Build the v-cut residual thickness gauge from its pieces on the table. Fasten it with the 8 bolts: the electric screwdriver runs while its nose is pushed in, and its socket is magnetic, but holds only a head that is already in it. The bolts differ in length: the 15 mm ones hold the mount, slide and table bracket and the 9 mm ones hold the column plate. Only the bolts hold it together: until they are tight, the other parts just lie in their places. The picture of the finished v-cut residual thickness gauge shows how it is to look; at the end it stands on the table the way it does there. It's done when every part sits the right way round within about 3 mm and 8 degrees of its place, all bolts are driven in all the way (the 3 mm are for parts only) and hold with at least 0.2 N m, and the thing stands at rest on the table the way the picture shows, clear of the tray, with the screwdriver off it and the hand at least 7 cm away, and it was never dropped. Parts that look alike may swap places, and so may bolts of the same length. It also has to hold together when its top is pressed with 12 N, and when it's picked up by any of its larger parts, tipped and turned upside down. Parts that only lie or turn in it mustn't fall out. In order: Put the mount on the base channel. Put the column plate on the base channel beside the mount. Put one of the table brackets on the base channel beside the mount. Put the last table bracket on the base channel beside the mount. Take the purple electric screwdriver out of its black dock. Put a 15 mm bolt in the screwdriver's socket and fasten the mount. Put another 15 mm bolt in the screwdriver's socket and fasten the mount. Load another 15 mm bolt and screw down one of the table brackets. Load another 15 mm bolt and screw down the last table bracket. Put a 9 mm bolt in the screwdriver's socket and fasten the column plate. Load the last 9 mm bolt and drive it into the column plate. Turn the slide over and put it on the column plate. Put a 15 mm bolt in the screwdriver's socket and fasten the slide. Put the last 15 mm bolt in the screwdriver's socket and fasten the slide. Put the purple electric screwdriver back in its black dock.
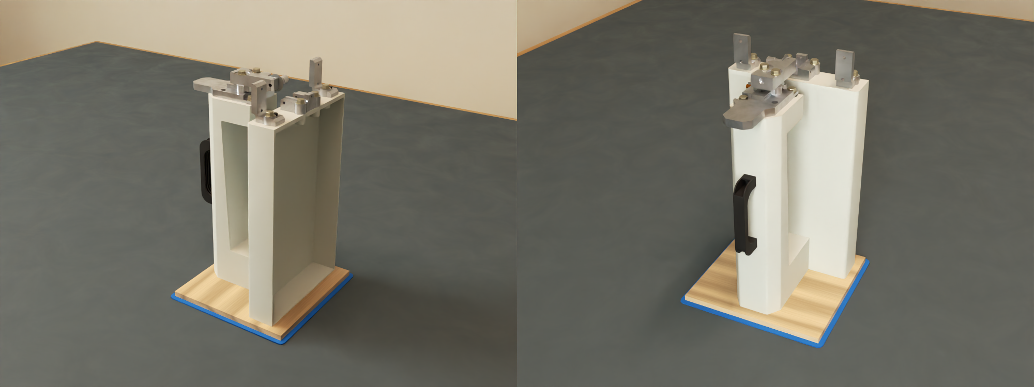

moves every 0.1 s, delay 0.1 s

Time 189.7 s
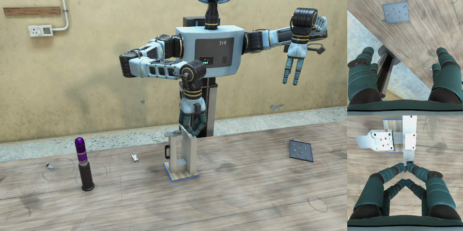C526 R519620459502600500594498534000t519493630i519508631m481506630r481496630e461572511 L619583506500600501455501411112t519566631i519434631m481434631r481566631e662548566

R500502500
hold
hold
hold
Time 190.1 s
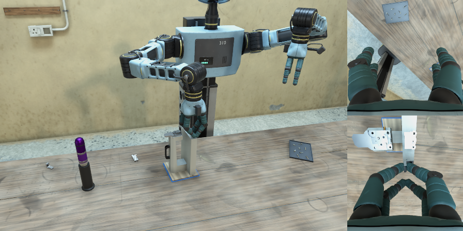C526 R519621459502600499594498534000t519493630i519508631m481506630r481496630e461573511 L619583506500600501455501411112t519566631i519434631m481434631r481566631e662548566

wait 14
R499500501502500501500
R500501501504500502500
R500502500507499503500
R501504499509499503500
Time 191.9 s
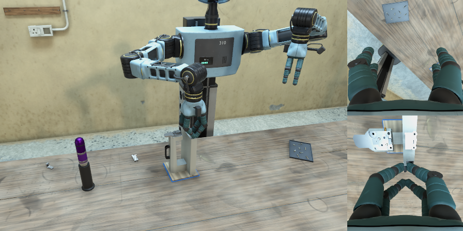C526 R519621459500600504594498534000t519493630i519508631m481506630r481496630e463573510 L619583506500600501455501411112t519566631i519434631m481434631r481566631e662548566

R500505498511499504500
R501506499512499504500
R501505499510498504500
R500505500507499503500
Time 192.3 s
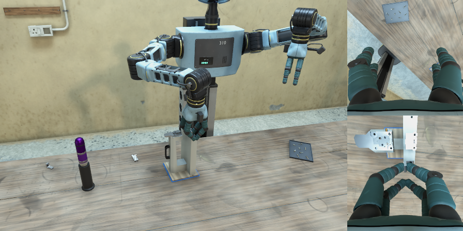C526 R519623459496599516594498535000t519493630i519508631m481506630r481496630e468573508 L619583506500600501455501411112t519566631i519434631m481434631r481566631e662548566

R500504501504499502500
R500503502
R500503502
R500503501
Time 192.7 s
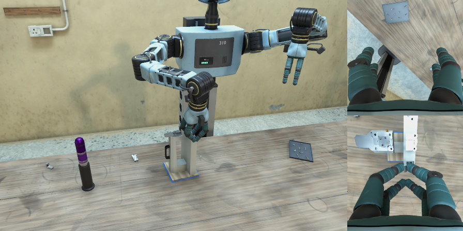C526 R519624459494598521593498536000t519493630i519507631m481506630r481496630e473573506 L619583506500600501455501411112t519566631i519434631m481434631r481566631e662548566

hold
hold
R500503501
hold
hold
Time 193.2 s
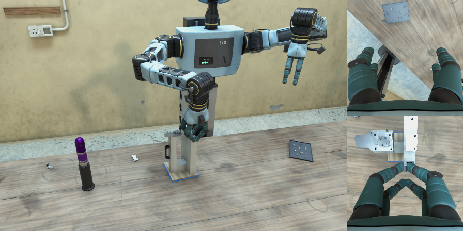C526 R519624459494598521593498536000t519493630i519507631m481506630r481496630e473573506 L619583506500600501455501411112t519566631i519434631m481434631r481566631e662548566

hold
hold
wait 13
R499502501500502500500
R499502501500504500500
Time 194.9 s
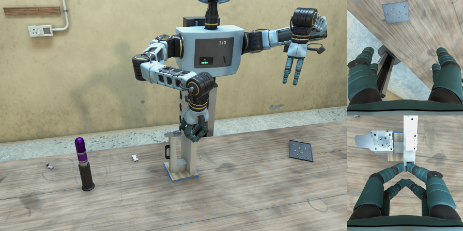C526 R519624459494598521593498536000t519493630i519507631m481506630r481496630e473573506 L619583506500600501455501411112t519566631i519434631m481434631r481566631e662548566

R498501502499504500500
R498501502499503500500
hold
R499502500
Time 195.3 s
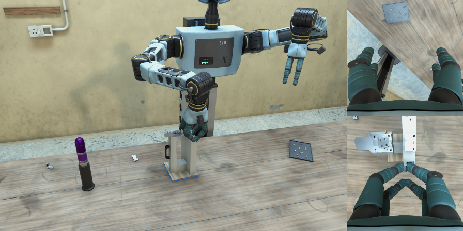C526 R519624459495598521595498532000t518493630i519507631m481506630r481496630e473573506 L619583506500600501455501411112t519566631i519434631m481434631r481566631e662548566

R500502499
R500501499
R500501499
hold
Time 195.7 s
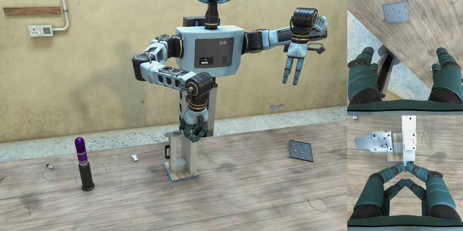C526 R519624458495598521595498532000t519493630i519507631m481506630r481496630e473573506 L619583506500600501455501411112t519566631i519434631m481434631r481566631e662548566

hold
R499502502
hold
hold
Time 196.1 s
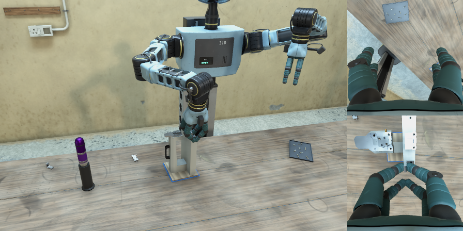C526 R519624458495598521595498532000t519493630i519507631m481506630r481496630e473573506 L619583506500600501455501411112t519566631i519434631m481434631r481566631e662548566

Rt500520489
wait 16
R499502501
hold
hold
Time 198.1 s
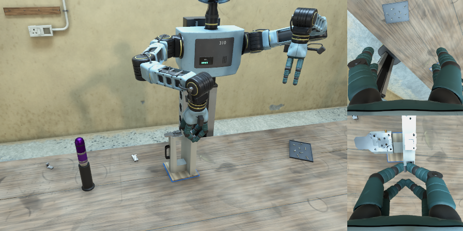C526 R519624458495598521595498532000t519493630i519507631m481506630r481496630e473573506 L619583506500600501455501411112t519566631i519434631m481434631r481566631e662548566

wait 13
Ri500467476
hold
hold
hold
hold
hold
hold
hold
hold
R498502500
hold
R498501500
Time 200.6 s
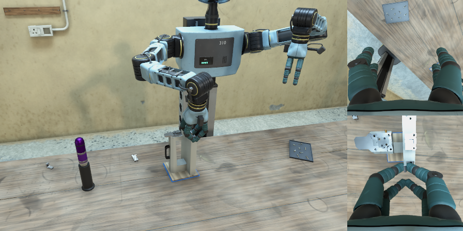C526 R519624458495598521595498532000t519493630i519507631m481506630r481496630e473573506 L619583506500600501455501411112t519566631i519434631m481434631r481566631e662548566

hold
Ri500467477
hold
hold
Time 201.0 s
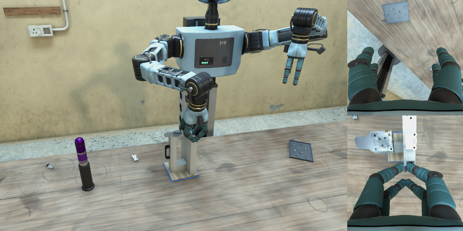C526 R519624458495598521595498532000t519493630i519507631m481506630r481496630e473573506 L619583506500600501455501411112t519566631i519434631m481434631r481566631e662548566

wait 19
R499500500
R499498501499500500500
R499497501497500500500
R499497503493500500500
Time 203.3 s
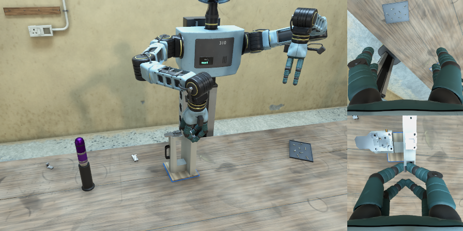C526 R519624458495598521595498532000t519493630i519507631m481506630r481496630e473573506 L619583506500600501455501411112t519566631i519434631m481434631r481566631e662548566

R498497504490501500500
R499497505488500500500
R499497505488500499500
R500498504489500499500
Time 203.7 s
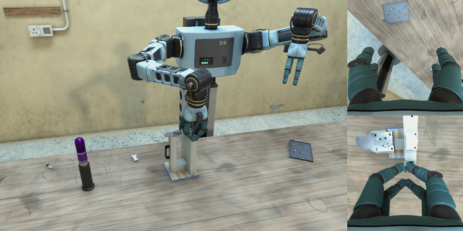C526 R519623459494599511595502531000t519493630i519507631m481506630r481496630e468573508 L619583506500600501455501411112t519566631i519434631m481434631r481566631e662548566

R500499503492500500500 L500500501
R500501502495500500500
hold
R499502501
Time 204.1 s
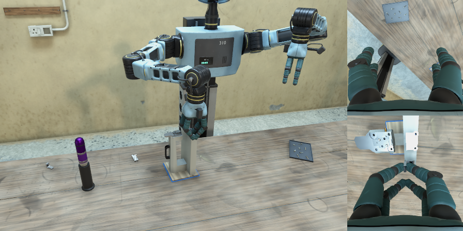C526 R519623459495600500595505531000t519493630i519507631m481506630r481496630e463573510 L619583506500600501455501411112t519566631i519434631m481434631r481566631e662548566

R499502501
R499502501
R499502501
hold
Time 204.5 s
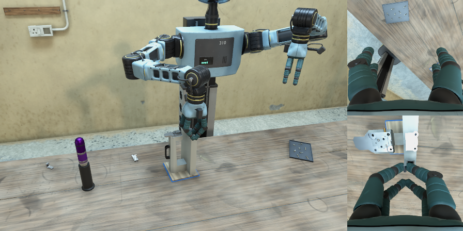C526 R519623459495600500595505531000t519493630i519507631m481506630r481496630e463573510 L619583506500600501455501411112t519566631i519434631m481434631r481566631e662548566

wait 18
Rt500512494i500480489m500483490r500518489
Rt500501499i500498499m500498499r500502499
Rt500498500i500502500m500502500r500498500
Rt500496500i500504500m500504500r500496500
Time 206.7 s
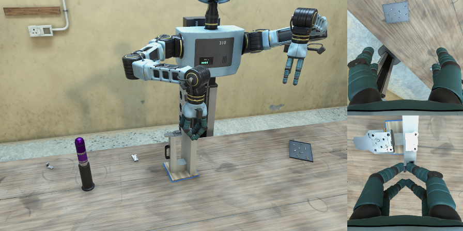C526 R519623459495600500595505531000t519492630i519508631m481507630r481495631e463573510 L619583506500600501455501411112t519566631i519434631m481434631r481566631e662548566

Rt500492500i500507500m500507500r500491500
Rt500491500i500508500m500507500r500491500
Rt500495500i500505500
Rr500496500
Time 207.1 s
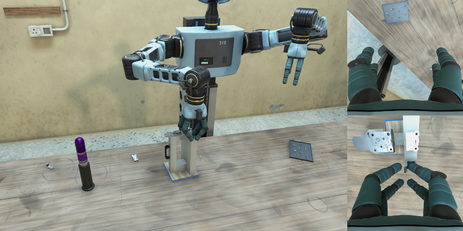C526 R519624459495600500595505531013t519485631i519514631m481513630r481488631e463574510 L619583506500600501455501411112t519566631i519434631m481434631r481566631e662548566

Rm500502500
R500497501
R500493501r500499500
R500486501
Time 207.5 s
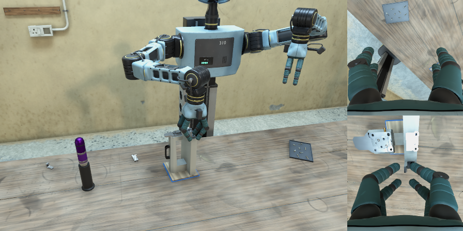C526 R519623459495600500595505531017t519483631i519517631m481516630r481484631e463574510 L619583506500600501455501411112t519566631i519434631m481434631r481566631e662548566

R500482501
R500482500e503490498
R500487500
hold
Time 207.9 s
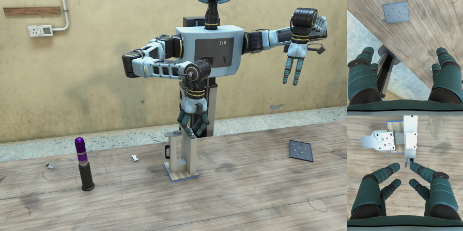C526 R519618459495600500595505531017t519483631i519517631m481516630r481484631e463571509 L619583506500600501455501411112t519566631i519434631m481434631r481566631e662548566

R500497501
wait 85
R500499501
R500498501
R500494502
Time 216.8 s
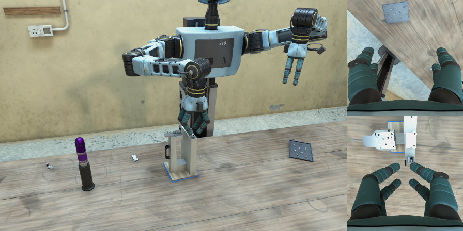C526 R519617459495600500595505531017t519483631i519517631m481516630r481484631e464570509 L619583506500600501455501411112t519566631i519434631m481434631r481566631e662549566

R500490502
R500486502
R500484502
R500483502
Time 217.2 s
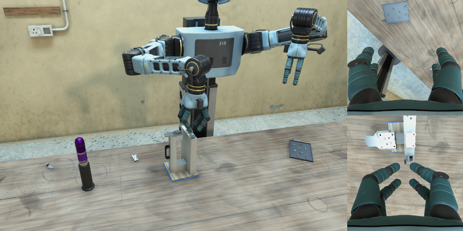C526 R519613459495600500595505531017t519483631i519517631m481516630r481484631e464569509 L619583506500600501455501411112t519566631i519434631m481434631r481566631e662549566

R500483501
R500485501
R500488501
R500492501
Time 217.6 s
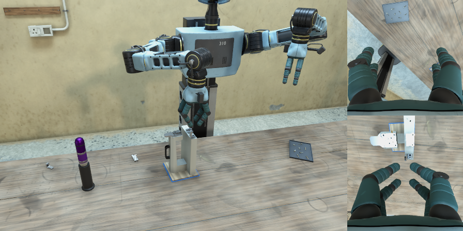C526 R519608459495600500595505531017t519483631i519517631m481516630r481484631e464567509 L619583506500600501455501411112t519566631i519434631m481434631r481566631e662549566

hold
R499498501
hold
hold
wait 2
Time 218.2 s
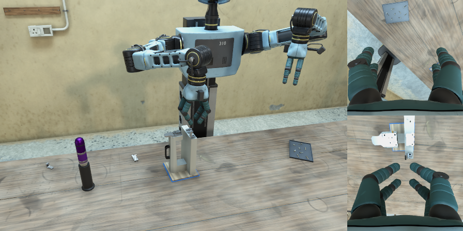C526 R519607459495600500595505531017t519483631i519517631m481516630r481484631e465566509 L619583506500600501455501411112t519566631i519434631m481434631r481566631e662549566

B500496500
B500484500
B500469500
B500459500
B500461500
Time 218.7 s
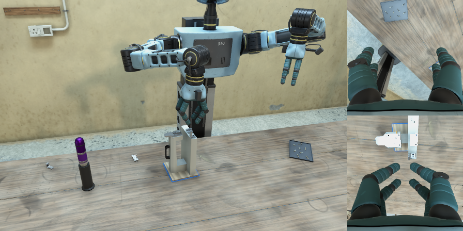C526 R515606458494600500595506531017t519483631i519517631m481516630r481484631e459566508 L615583505499600501455501411112t519566631i519434631m481434631r481566631e656549565

B500472500
hold
hold
hold
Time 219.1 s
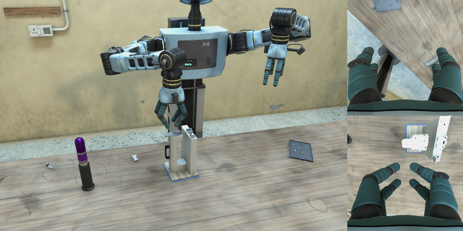C526 R500607455496600500595504531017t519483631i519517631m481516630r481484631e448566505 L600582501501600501455502411112t519566631i519434631m481434631r481566631e645549563

hold
hold
hold
hold
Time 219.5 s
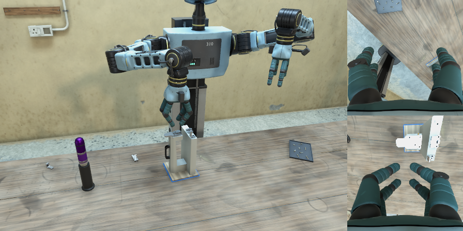C526 R502607455495600500595505531017t519483631i519517631m481516630r481484631e448566505 L602583502500600501455501411112t519566631i519434631m481434631r481566631e645549562

hold
hold
hold
hold
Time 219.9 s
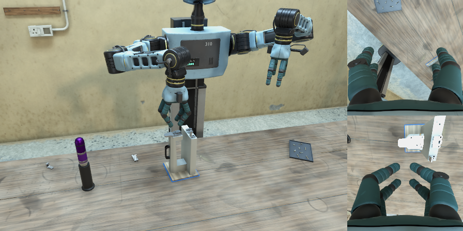C526 R502607455495600500595505531017t519483631i519517631m481516630r481484631e448566505 L602583502500600501455501411112t519566631i519434631m481434631r481566631e645549562

hold
hold
hold
hold
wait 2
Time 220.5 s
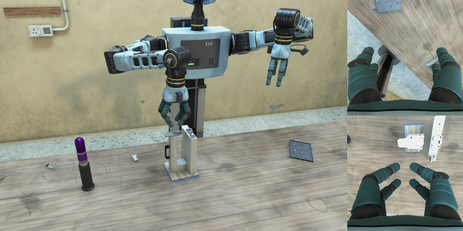C526 R502607455495600500595505531017t519483631i519517631m481516630r481484631e448566505 L602583502500600501455501411112t519566631i519434631m481434631r481566631e645549562

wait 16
R498499501
R494499502500501500500
R487499504500502500500
R475500507500504500500
R464502510499505499500
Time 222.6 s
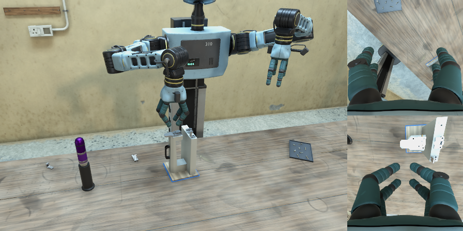C526 R498607456495600500595505529017t519483631i519517631m481516630r481484631e444567506 L602583502500600501455501411112t519566631i519434631m481434631r481566631e645549562

R452505512499507499500
R445509513500508499500
R440512513500508499500
R439514512500508499500m500501500r500499500
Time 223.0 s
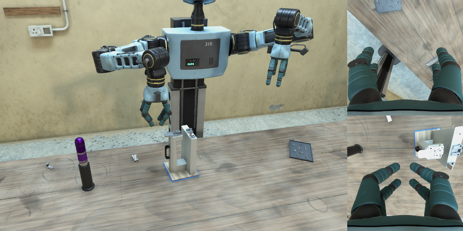C526 R483609459496600499597504522017t519483631i519517631m481516630r481484631e434568512 L602583502500600501455501411112t519566631i519434631m481434631r481566631e645549562

R439514512500509499500
R440514513500509500500
R440514513500509500500
R440515513500509500500
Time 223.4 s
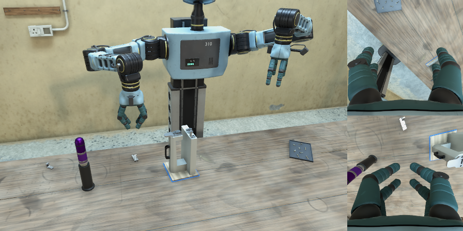C526 R459615463498600499599502511017t519483631i519517631m481517630r481483631e418571527 L601583502500600501455501411112t519566631i519434631m481434631r481566631e645549562

R440518513500509499500
R441519513500508500500
R442520513500508500500
R442520512500509500500
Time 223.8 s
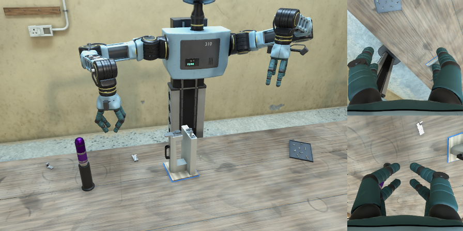C526 R441621467499600499600501502017t519483631i519517631m481517630r481483631e412571537 L601583502500600501455501411112t519566631i519434631m481434631r481566631e645549562

R443520512500509499500
R443521513500509499500
R443522513500509500500
R443523513499509500500
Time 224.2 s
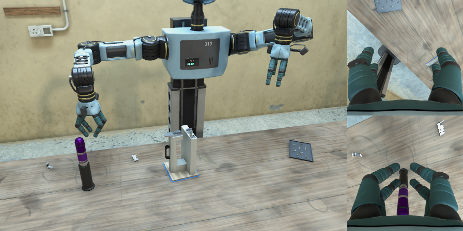C526 R421628471500600500600500491017t519483631i519517631m481517630r481483631e408570546 L601583502500600501455501411112t519566631i519434631m481434631r481566631e645549562

R444524512499509500500
R444526512499508500500
R444527510500508500500
R444528509500509500500
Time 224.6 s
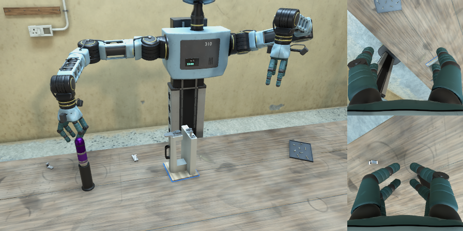C526 R399638475501600499598499480017t519483631i519517631m481517630r481483631e407569551 L601583502500600501455501411112t519566631i519434631m481434631r481566631e645549562

R445530509500509500500
R448531510499509500500
R453533511499508500500
R461534511499508500500
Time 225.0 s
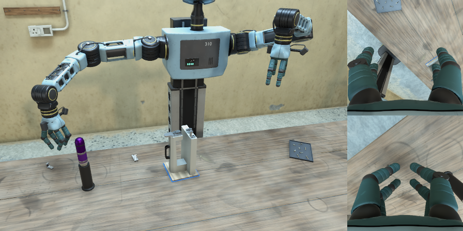C526 R382648477502600499595497470017t519483631i519517631m481517630r481483631e407571548 L601583502500600501455501411112t519566631i519434631m481434631r481566631e645549562

R471533508500507501500
R480529505500505501500
R488520502500503501500
R495513502499502500500
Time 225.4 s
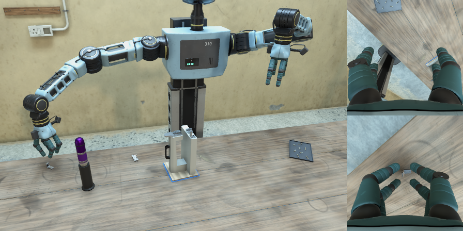C526 R371660479503600499593497463017t519483631i519517631m481517630r481483631e411578540 L601583502500600501455501411112t519566631i519434631m481434631r481566631e645549562

hold
R500502501
hold
hold
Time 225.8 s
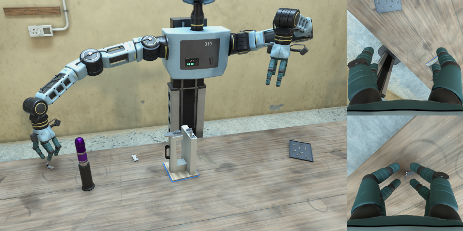C526 R370661480503600498592497462017t519483631i519517631m481517630r481483631e412579539 L601583502500600501455501411112t519566631i519434631m481434631r481566631e645549562

hold
hold
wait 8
R501500502501500501500
R502502502501499502500
